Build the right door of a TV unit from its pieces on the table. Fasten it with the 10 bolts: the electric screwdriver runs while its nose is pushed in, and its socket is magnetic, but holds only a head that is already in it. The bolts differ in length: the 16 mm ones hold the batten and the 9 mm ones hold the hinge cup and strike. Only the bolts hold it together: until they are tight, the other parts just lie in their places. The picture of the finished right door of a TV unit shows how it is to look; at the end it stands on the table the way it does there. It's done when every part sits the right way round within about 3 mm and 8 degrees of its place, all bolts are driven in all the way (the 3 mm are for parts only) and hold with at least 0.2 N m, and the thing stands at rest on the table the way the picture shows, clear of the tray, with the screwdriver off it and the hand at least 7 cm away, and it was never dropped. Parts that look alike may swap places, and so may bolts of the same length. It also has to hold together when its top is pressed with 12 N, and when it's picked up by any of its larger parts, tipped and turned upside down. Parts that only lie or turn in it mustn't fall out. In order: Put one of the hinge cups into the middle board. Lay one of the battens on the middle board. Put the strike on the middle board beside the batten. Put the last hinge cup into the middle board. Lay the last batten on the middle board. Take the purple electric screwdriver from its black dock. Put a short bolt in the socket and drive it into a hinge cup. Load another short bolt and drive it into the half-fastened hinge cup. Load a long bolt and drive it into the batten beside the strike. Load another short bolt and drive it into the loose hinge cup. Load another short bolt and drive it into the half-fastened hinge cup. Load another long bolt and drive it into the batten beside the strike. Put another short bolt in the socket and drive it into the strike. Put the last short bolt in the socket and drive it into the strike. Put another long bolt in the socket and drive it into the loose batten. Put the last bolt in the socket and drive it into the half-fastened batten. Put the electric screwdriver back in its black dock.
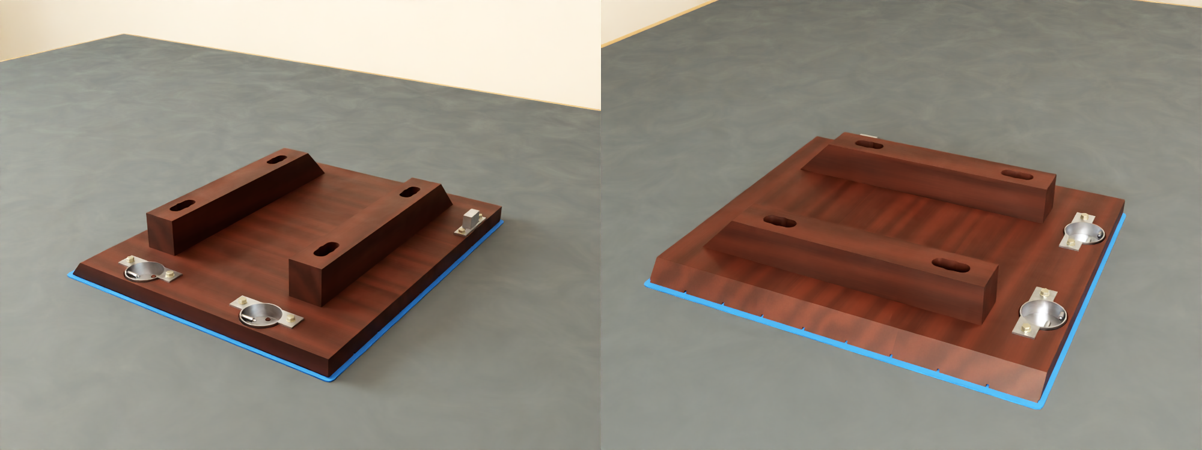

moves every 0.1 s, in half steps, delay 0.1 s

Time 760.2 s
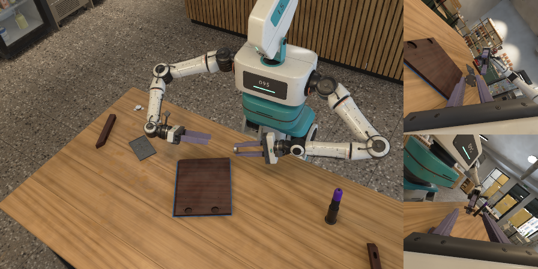C547 R475816533597507478485446417073e424788618 L503825525404520522492411544032e641803494

R535516500505500481500 L439492531496500517500e444588528
R539506493502500490500 L448496520498500508500e449568523
R533498492 L464498512
R520498495500500500500 L483500504
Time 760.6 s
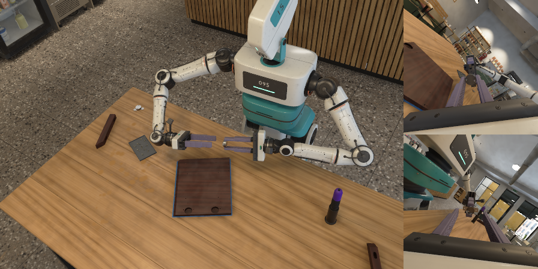C547 R481820534597492478477452415073e425795616 L491822532403506522505412547032e630821499

L496500501
hold
hold
hold
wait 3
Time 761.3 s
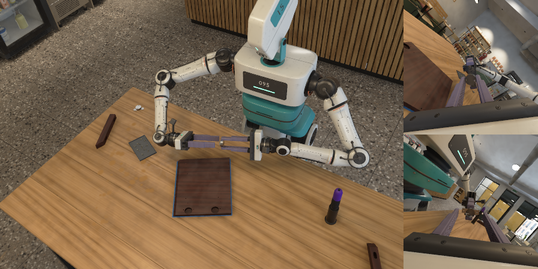C547 R483820533597492478477452415073e425795616 L489822532403507522505412548032e628823500

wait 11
R504500499
R515498499501502502500
R523496499503502503500
R523496497501502502500
R517498496
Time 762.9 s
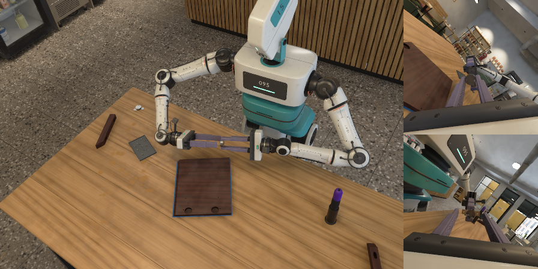C547 R487820533597494477477453415073e425794617 L489822532403507522505412548032e628823500

hold
hold
R500500500500500500460
R500500500500500500460
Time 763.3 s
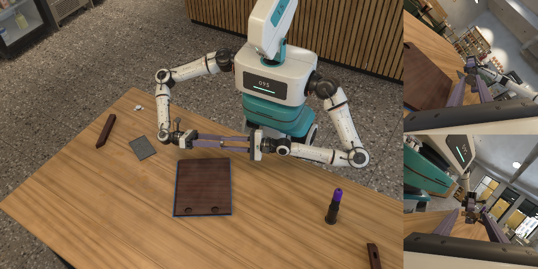C547 R489819532597494476477453415073e425794617 L489822532403507522505412548032e628823500

R500500500500500500460
R500500500500500500460
R500500500500500500490
R500500500500500500490
R500500500500500500490
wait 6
